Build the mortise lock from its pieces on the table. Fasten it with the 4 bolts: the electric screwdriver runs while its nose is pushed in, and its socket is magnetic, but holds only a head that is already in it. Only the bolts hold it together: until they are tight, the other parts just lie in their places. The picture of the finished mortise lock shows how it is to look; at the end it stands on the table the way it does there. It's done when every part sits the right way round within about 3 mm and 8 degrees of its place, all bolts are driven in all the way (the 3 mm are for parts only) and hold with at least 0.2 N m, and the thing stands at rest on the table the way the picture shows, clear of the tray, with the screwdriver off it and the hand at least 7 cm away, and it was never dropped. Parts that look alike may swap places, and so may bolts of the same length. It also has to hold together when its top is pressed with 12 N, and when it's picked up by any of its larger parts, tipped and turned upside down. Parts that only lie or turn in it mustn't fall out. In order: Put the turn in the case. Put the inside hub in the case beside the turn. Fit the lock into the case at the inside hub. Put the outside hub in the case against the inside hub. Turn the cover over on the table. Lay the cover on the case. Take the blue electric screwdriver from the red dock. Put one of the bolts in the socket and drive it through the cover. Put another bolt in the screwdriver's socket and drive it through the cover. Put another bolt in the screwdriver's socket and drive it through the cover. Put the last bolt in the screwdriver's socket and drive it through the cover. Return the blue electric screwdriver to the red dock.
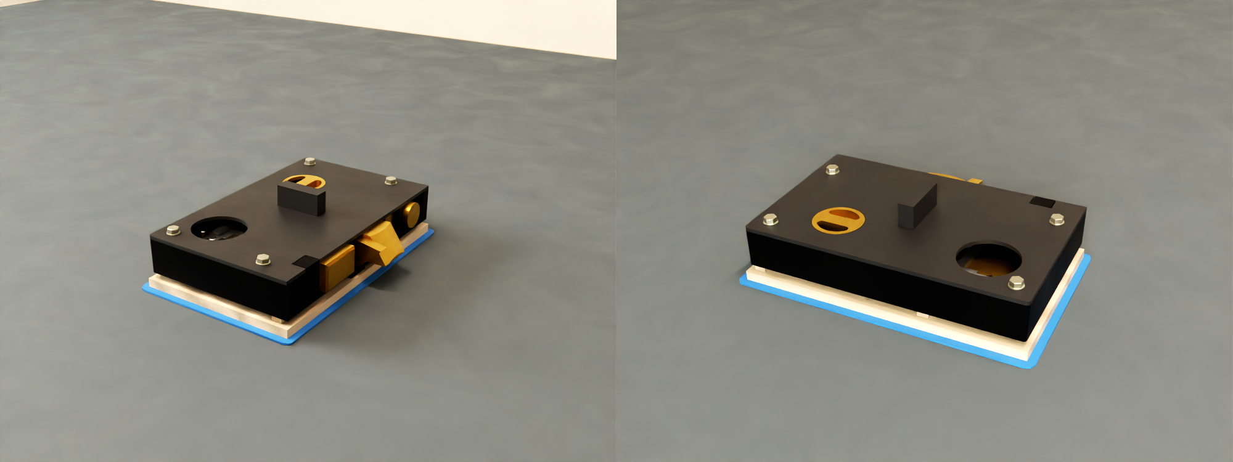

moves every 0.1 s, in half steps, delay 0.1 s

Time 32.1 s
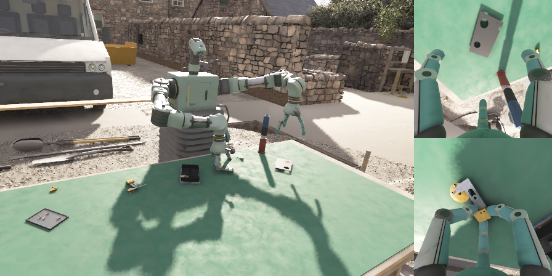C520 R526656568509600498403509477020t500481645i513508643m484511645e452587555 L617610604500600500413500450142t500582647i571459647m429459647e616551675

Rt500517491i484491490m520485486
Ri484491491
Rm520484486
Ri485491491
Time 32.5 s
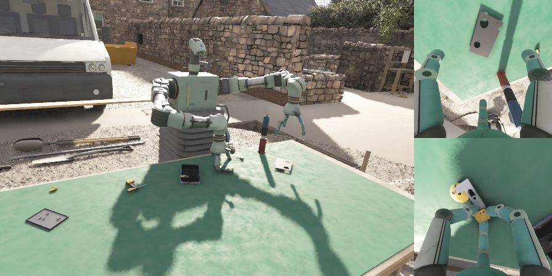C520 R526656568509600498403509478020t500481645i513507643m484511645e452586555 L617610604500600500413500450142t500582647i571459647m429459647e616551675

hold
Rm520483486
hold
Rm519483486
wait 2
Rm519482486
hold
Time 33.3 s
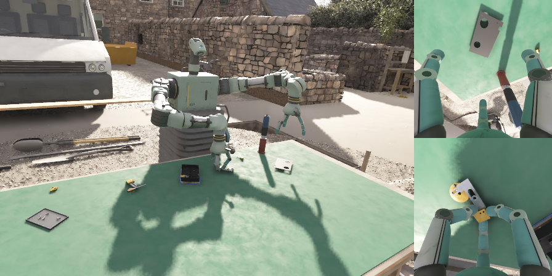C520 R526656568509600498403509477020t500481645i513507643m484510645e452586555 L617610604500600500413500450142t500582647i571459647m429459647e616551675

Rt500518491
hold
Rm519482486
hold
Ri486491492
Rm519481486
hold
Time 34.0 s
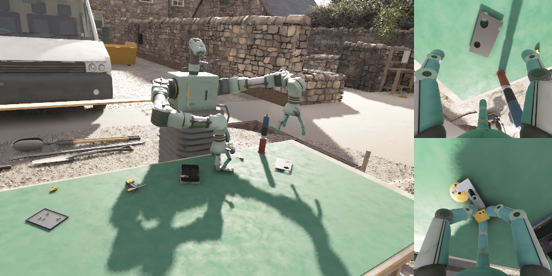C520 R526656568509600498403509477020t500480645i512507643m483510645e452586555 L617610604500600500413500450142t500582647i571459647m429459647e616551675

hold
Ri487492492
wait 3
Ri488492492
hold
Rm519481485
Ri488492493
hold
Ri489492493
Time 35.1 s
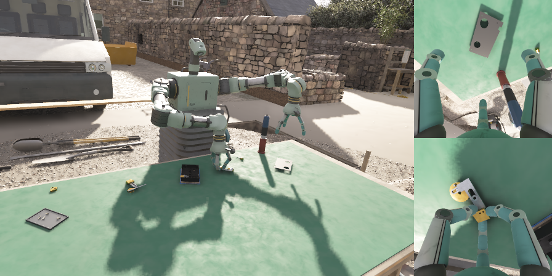C520 R526656568509600498403509477020t500480645i512507643m483509645e452586555 L617610604500600500413500450142t500582647i571459647m429459647e616551675

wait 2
Rt499518490
Rt499518490m519480485
Rt499518490
Rt499519490i490493494
Rt499519490
Rt499519490
Rt499519490
Rt499519490
hold
Ri491493495
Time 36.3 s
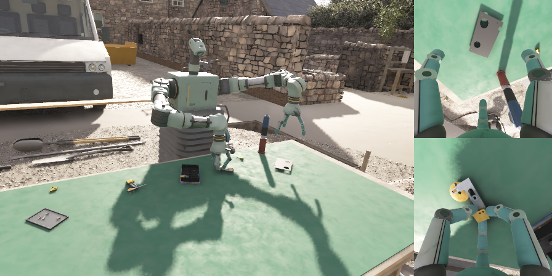C520 R526656568509600498403509477020t500480645i512507643m483509645e452586555 L617610604500600500413500450142t500582647i571459647m429459647e616551675

hold
hold
Rt499519490
R498494500t499519490
R498492500t499519490
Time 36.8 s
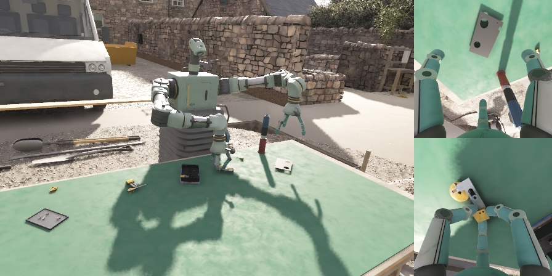C520 R526656568509600498403509477020t500480645i512507643m483509645e452586555 L617610604500600500413500450142t500582647i571459647m429459647e616551675

R498484502t499519490i492493495
R499474504t499519490
R496460503t499519490m519480484
R490452500500498500500t499519490
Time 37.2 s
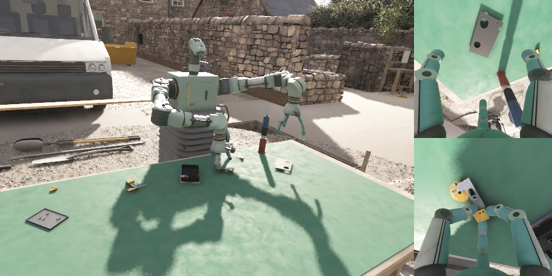C520 R526653568509600498403508477020t500480645i513507643m483509645e452584554 L617610604500600500413500450142t500582647i571459647m429459647e616551675

R474446493500494500500t499519490
R455444488498490500500t499519490
R429450479498484502500t499519490
R405458473497480505500t499519490i493494496
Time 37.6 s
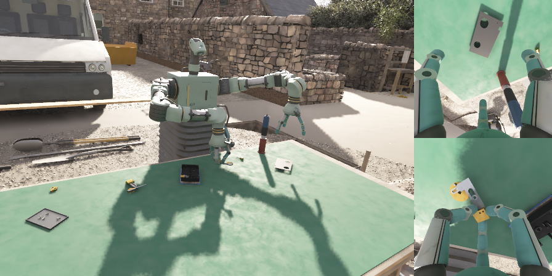C520 R521644567509600497404508474020t500480645i513506643m483509645e446578553 L618610604500600500413500450142t500582647i571459647m429459647e616551675

R390470468497476505500t499519490
R384478467497474505500t499519490m519479485
R384490465497474505500t499519490
R384498465497474507500t499519490
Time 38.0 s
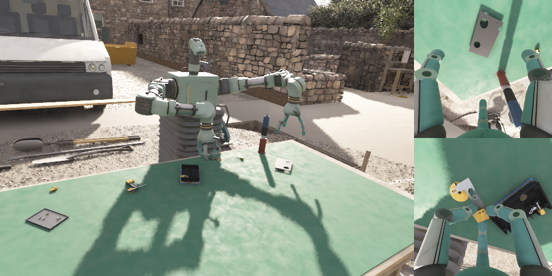C520 R503640561507600496409505460020t500480645i513506643m483509645e427572553 L617610604500600500413500450142t500582647i571459647m429459647e616551675

R392508467497476507500t499520490
R403516471499478506500t499520490
R425520480499482504500t499520490i494494496
R446522486498488502500t499520489
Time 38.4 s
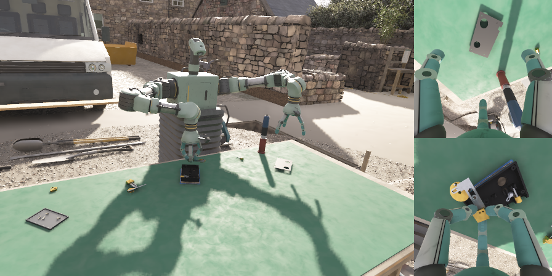C520 R485641555504600496415501447020t500479645i513506643m483509645e411572556 L617610604500600500413500450142t500582647i571459647m429459647e616551675

R470518493498492502500t499520489m519479484
R487516496t499520489
R496510501t499520489
R498506502t499520489
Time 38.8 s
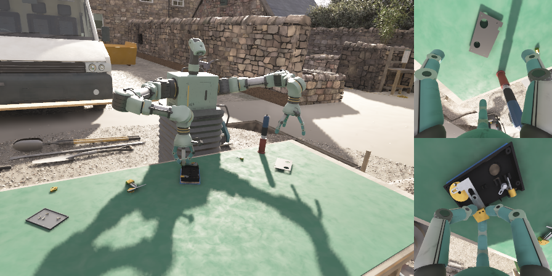C520 R479645553503600496418500443020t500479645i513506643m483509645e408573557 L617610604500600500413500450142t500582647i571459647m429459647e616551675

R498502502t499520489
Rt499520489
Rt499520489
Rt499520489
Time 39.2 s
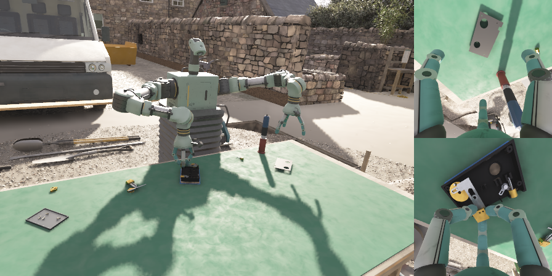C520 R479646553503600496418500443020t500479645i513506643m483509645e408573557 L617610604500600500413500450142t500582647i571459647m429459647e616551675

Rt499520490
Rt499520490i495495497
Rt499520490
Rt499520489
Rt499520489
Rt499520489
Rt499520489
Rt499520489
Rt499520489
Rt499520489
Rt499520489m519480485
Rt499520489
Rt499520489
Rt499520489
Rt499520489
Rt499520489i495494497
Rt499520489
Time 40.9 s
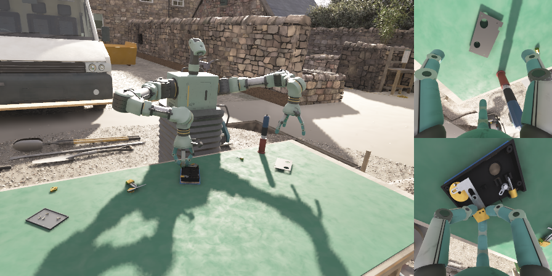C520 R479646553503600496418500443020t500480645i513506644m483509645e408573557 L617610604500600500413500450142t500582647i571459647m429459647e616551675

Rt499520489
Rt499520489m519479484
Rt499520489
Rt499520489
Rt499520490m519480485
Rt499520490
Rt499520489
Rt499520489
Rt499520489
Rt499520489
Rt499520489
Rt499520489
Rt499520489
Rt499520489
Rt499520489
R500498502500500498500t499520489
R499502504495500497500t499520489
R499504506493500493500t499520489
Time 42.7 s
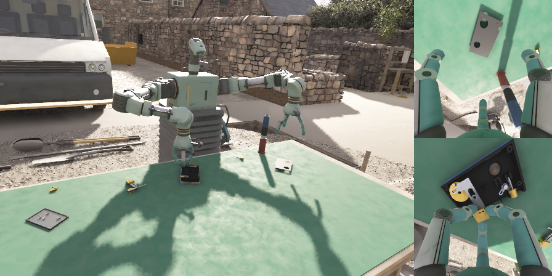C520 R479646553503600495418500443020t500480645i513506644m483509645e408574557 L617610604500600500413500450142t500582647i571459647m429459647e616551675

R497508507488500492500t499520489
R499506506490500492500t499520489
R499506506493500495500t499520489
R499504504t499520489
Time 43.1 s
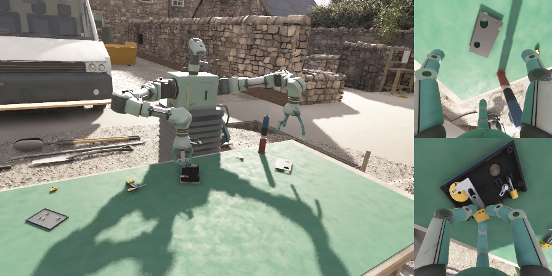C520 R479648554508599490418500443020t500480645i513506644m483509645e406575558 L617610604500600500413500450142t500582647i571459647m429459647e616551675

R499502504500500500500t499520489
R498502502504498499500t499520489
R498502502508500500500t499520489
R498504500511500502500t499520489
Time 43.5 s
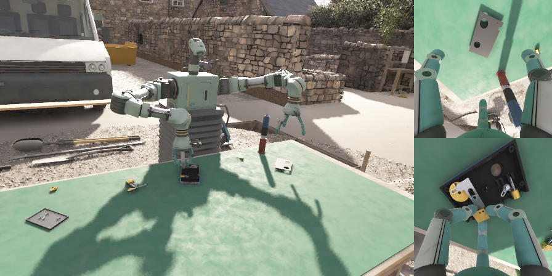C520 R479649554508599490418501443020t500480645i513506644m483509645e406576558 L617610604500600500413500450142t500582647i571459647m429459647e616551675

R500502500511500506500t499520489
R502502500508500511500t499520489
R506500499507500517500t499520490i494495497
R506500499503500518500t499520490
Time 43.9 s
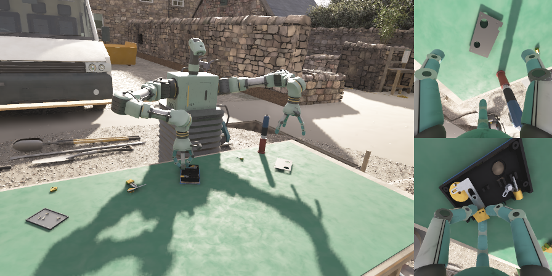C520 R479650554504600496418501443020t500480645i513506644m483509645e409575557 L617610604500600500413500450142t500582647i571459647m429459647e616551675

R506498501502500512500t499520490
R504498501t499520489
R502498502t499520489m518480485
R502500500500500498500t499520489
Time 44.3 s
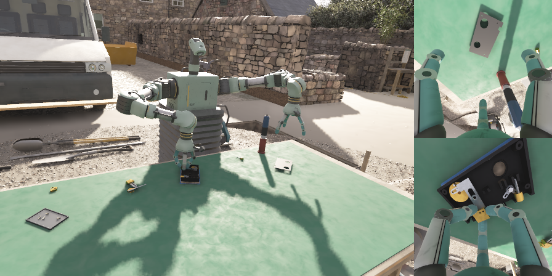C520 R480650554497600498418496443020t500480645i513506644m483509645e413575556 L617610604500600500413500450142t500582647i571459647m429459647e616551675

R500504500499500496500t499520489m518480486
R498504500t499520489m517480486
R496504503499500496500t499519489i494494496m518479485
Rt499519490
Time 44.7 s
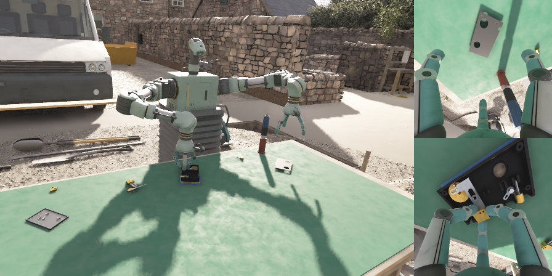C520 R480651554498600498418497443020t500480645i513506644m483509645e412575556 L617610604500600500413500450142t500582647i571459647m429459647e616551675

Rt499519490
Rt499519490
Rt499519490
Rt499519490
Rt499519490
Rt499519490
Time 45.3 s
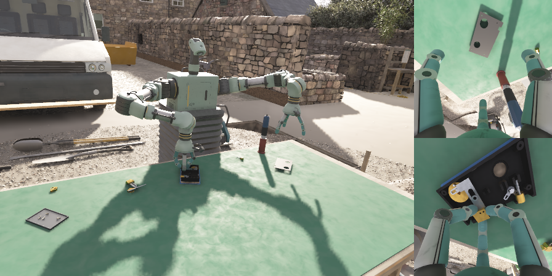C520 R480651554499600498418498443020t500480645i513506644m483509645e412576556 L617610604500600500413500450142t500582647i571459647m429459647e616551675

Rt499519490
Rt499519490
Rt499519490
Rt499519490
Rt499519490
Rt499519490
Rt499519490
Rt499519490m519480485
Rt499519490
Rt499519490
Rt499519490
Rt499519490
Rt499519490
Rt499519491
Rt499519491
Rt499519491
Rt498519490m519479484
Rt498519490i494495496m520479484
Rt498519490
Rt498519490m519479485
Rt498519490
Rt498519490
Rt498519490m520479484
Rt498519490
Rt498519490
Rt498519490
Rt498519490
Rt498519490
Rt498519490
Rt498519490
Rt499518491m517481486
Rt499516493i496496498m515483489
Rt499513494i497497498m515488491
Rt499506497i499498499m506493496
R500498500t500500499i500500499m500499500
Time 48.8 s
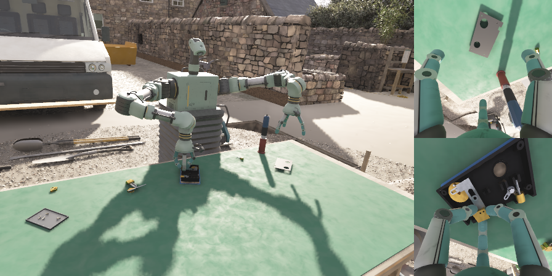C520 R480651554499600498418498443021t500480645i514507644m483510645e412576556 L617610604500600500413500450142t500582647i571459647m429459647e616551675

Rt500498500i501501500m498500500
Rt500497500i502501500m498501500
Rt500497500i503502500m497501499
Rt500494501i508505501m495503500
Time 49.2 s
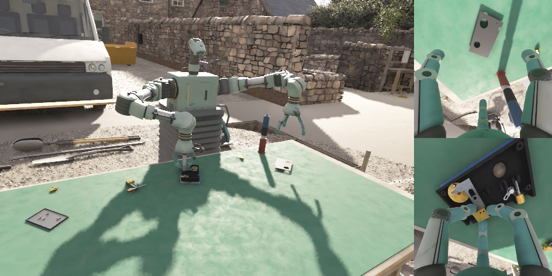C520 R480652554499600498418498443027t500476645i516508644m480511645e412576556 L617610604500600500413500450142t500582647i571459647m429459647e616551675

Ri509506502m495503501
Rt500496501
Rt500498501i505503501
hold
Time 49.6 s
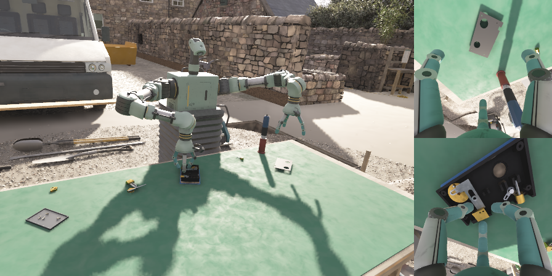C520 R480652554499600498418498443041t500471646i524513646m475514646e412576556 L617610604500600500413500450142t500582647i571459647m429459647e616551675

R498498502502502500500i502501501
Rm499501500
R496500501504504497500
R496500501504504497500
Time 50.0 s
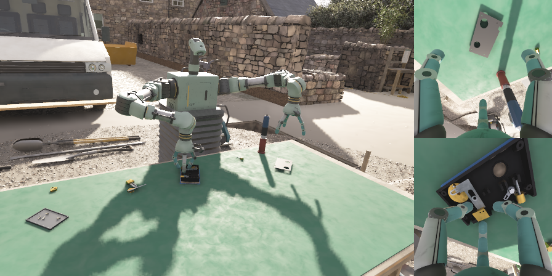C520 R480652554500600499417499444043t500470646i526515647m474515646e412576556 L617610604500600500413500450142t500582647i571459647m429459647e616551675

R498500498504504497500
R499498496
R499498494
hold
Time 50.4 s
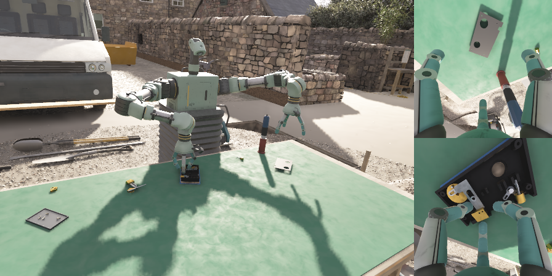C520 R480652553501600500416501445044t500470646i526515647m474515646e411577556 L617610604500600500413500450142t500582647i571459647m429459647e616551675

R498494498
R498490500
R498476502
R499462504
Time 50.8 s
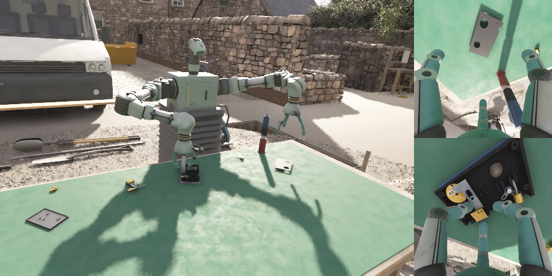C520 R480651553501600500416501445044t500470646i526515647m474515646e411576556 L617610604500600500413500450142t500582647i571459647m429459647e616551675

R499452504
R499452504
R500464502
hold
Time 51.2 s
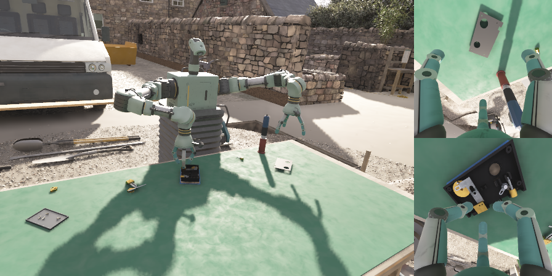C520 R480643553501600500416501445044t500470646i526515647m474515646e410572557 L617610604500600500413500450142t500582647i571459647m429459647e616551675

hold
R498498502
hold
hold
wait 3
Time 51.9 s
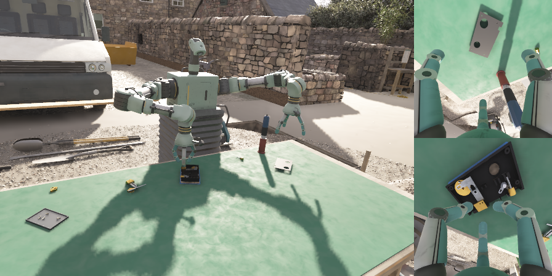C520 R480643553501600500416501445044t500470646i526515647m474515646e410571557 L617610604500600500413500450142t500582647i571459647m429459647e616551675

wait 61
R498502502
R498512502
R498526502
R499536504
R499538504
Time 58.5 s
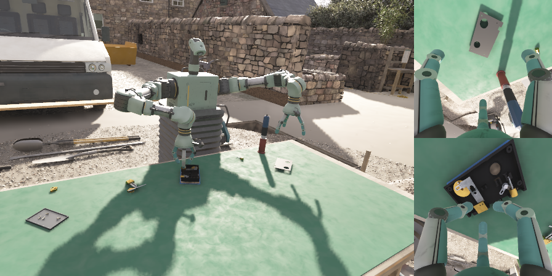C520 R480646553501600500416501445044t500470646i526515647m474515646e410574556 L617610604500600500413500450142t500582647i571459647m429459647e616551675

R499532504
R496522503
R496512503
R494506501
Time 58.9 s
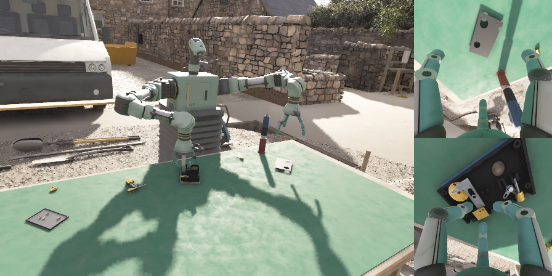C520 R480651554500600500416501445044t500470646i526515647m474515646e411576556 L617610604500600500413500450142t500582647i571459647m429459647e616551675

hold
R494498501
R494498501
hold
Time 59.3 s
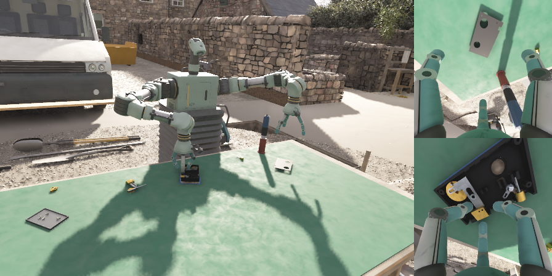C520 R479652553501600500416501445044t500470646i526515647m474515646e410577557 L617610604500600500413500450142t500582647i571459647m429459647e616551675

R496498501
R496498501
hold
R496496503
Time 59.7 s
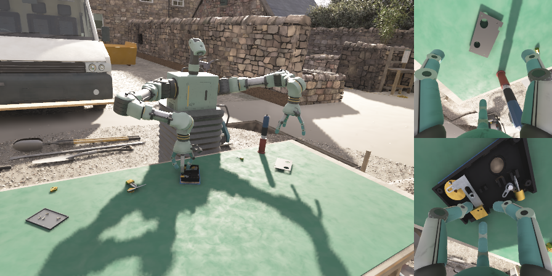C520 R478652553501600500416501445044t500470646i526515647m474515646e409577557 L617610604500600500413500450142t500582647i571459647m429459647e616551675

hold
R500496502
R504498501
R506498501
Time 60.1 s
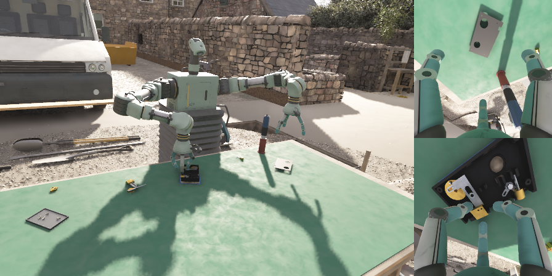C520 R479652553501600500416501445044t500470646i526514647m474515646e409577557 L617610604500600500413500450142t500582647i571459647m429459647e616551675

Ri500501500
R502496502
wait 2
R498498502
hold
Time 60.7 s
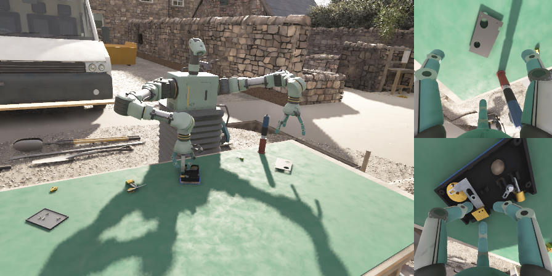C520 R479652553501600500416501445044t500470646i526515647m474515646e410577557 L617610604500600500413500450142t500582647i571459647m429459647e616551675

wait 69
R496498501
R494498501
R492498501
R492498501
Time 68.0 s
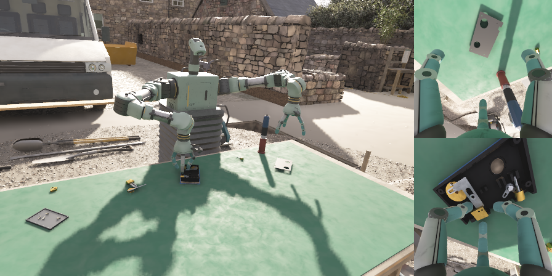C520 R479652553501600500416501445044t500470646i526515647m474515646e410577557 L617610604500600500413500450142t500582647i571459647m429459647e616551675

hold
hold
R496498503
hold
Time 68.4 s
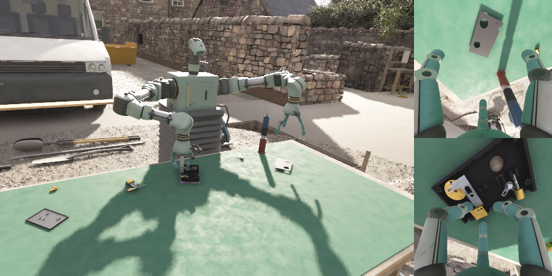C520 R478652553501600500416501445044t500470646i526515647m474515646e409577557 L617610604500600500413500450142t500582647i571459647m429459647e616551675

R494498503
hold
R496496501
hold
R500496502
R504498501
